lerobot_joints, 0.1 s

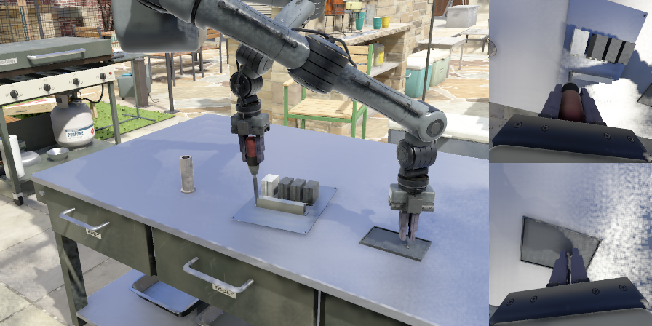R joints 61 10 -93 29 -62 -8 -155, 574 -198 32, 0 -1 -100, 99 -12 0, 10. L joints 84 -2 -126 124 -64 -28 98, 205 25 157, 7 -2 -100, 91 -41 7, 34. Torso joints 538. Base. Camera 212 -1180 601, -2 93 -36, 100 1 -3
{"right_j1.pos": 61.2, "right_j2.pos": 9.6, "right_j3.pos": -92.5, "right_j4.pos": 29.2, "right_j5.pos": -61.5, "right_j6.pos": -7.5, "right_j7.pos": -154.7, "right_grip.pos": 10, "left_j1.pos": 83.8, "left_j2.pos": -1.9, "left_j3.pos": -125.7, "left_j4.pos": 124.4, "left_j5.pos": -64.1, "left_j6.pos": -28.2, "left_j7.pos": 98.4, "left_grip.pos": 36, "t1.pos": 538.4, "forward.pos": 0.0, "left.pos": 0.0, "turn_left.pos": 0.0}

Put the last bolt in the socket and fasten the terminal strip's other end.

{"right_j1.pos": 61.5, "right_j2.pos": 10.2, "right_j3.pos": -92.3, "right_j4.pos": 30.4, "right_j5.pos": -62.0, "right_j6.pos": -7.8, "right_j7.pos": -154.2, "right_grip.pos": 11, "left_j1.pos": 83.5, "left_j2.pos": -2.1, "left_j3.pos": -126.0, "left_j4.pos": 124.1, "left_j5.pos": -64.1, "left_j6.pos": -28.2, "left_j7.pos": 98.3, "left_grip.pos": 11, "t1.pos": 538.1, "forward.pos": -0.1, "left.pos": 0.1, "turn_left.pos": 0.0}
